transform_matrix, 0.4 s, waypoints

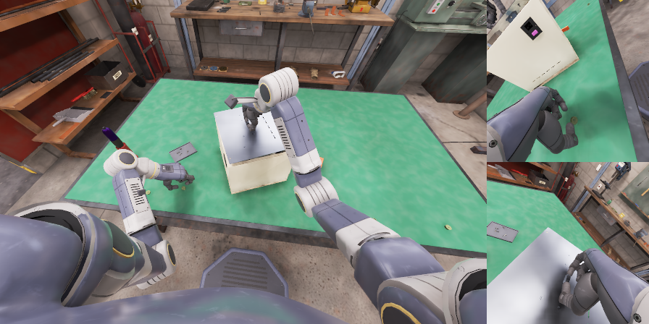R 553 48 977, 0 5 -100, 91 42 2, 5, tips 18 32 107, 18 59 108, 6 45 63, -10 43 56, -22 42 51. L 376 296 780, 0 -1 -100, -50 87 -1, 14, tips 17 -26 106, 18 -67 108, 6 -44 74, -10 -40 66, -22 -39 60. Base. Camera 106 10 1381, 57 7 -82, 13 -99 0
right matrix: -0.417 0.909 -0.003 0.553 0.908 0.417 0.047 0.048 0.044 0.017 -0.999 0.977; gripper: 0.005; thumb: 0.018 0.032 0.107; index: 0.018 0.059 0.108; middle: 0.006 0.045 0.063; ring: -0.010 0.043 0.056; little: -0.022 0.042 0.051
left matrix: -0.866 -0.500 0.002 0.376 -0.500 0.866 -0.005 0.296 0.001 -0.005 -1.000 0.780; gripper: 0.014; thumb: 0.017 -0.026 0.106; index: 0.018 -0.067 0.108; middle: 0.006 -0.044 0.074; ring: -0.010 -0.040 0.066; little: -0.022 -0.039 0.060
base: 0.000 0.000 0.000

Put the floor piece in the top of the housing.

right matrix: -0.395 0.919 -0.019 0.553 0.917 0.395 0.058 0.046 0.061 0.005 -0.998 0.969; gripper: 0.000; thumb: 0.019 0.049 0.098; index: 0.022 0.041 0.095; ring: -0.010 0.042 0.057
left matrix: -0.866 -0.500 0.002 0.376 -0.500 0.866 -0.004 0.296 0.000 -0.004 -1.000 0.780; thumb: 0.018 -0.026 0.107; ring: -0.010 -0.040 0.067; little: -0.021 -0.039 0.060
